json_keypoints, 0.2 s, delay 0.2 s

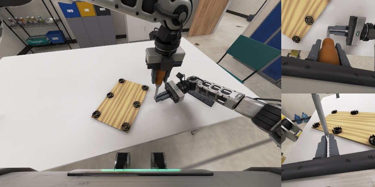R 394 -86 61, -33 92 -21, 94 34 0, 7. L 390 -75 202, -1 0 -100, 12 -99 0, 37. Base. Head 0 52. Camera 115 0 464, 62 0 -79, 0 -100 0
{"right": {"points": [434.4, -196.3, 86.7, 381.6, -90.7, 61.5, 407.1, -81.4, 61.4]}, "left": {"points": [390.8, -74.8, 321.8, 393.5, -103.3, 201.9, 386.6, -47.2, 201.7]}, "base": [0.0, 0.0, 0.000], "head": [-0.002, 0.908]}

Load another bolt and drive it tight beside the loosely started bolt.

{"right": {"points": [436.1, -205.2, 89.6, 382.9, -99.8, 64.0, 409.8, -90.3, 63.0]}, "left": {"points": [392.8, -65.3, 331.9, 394.5, -88.9, 211.9, 389.6, -42.4, 211.8]}, "head": [0.000, 0.906]}
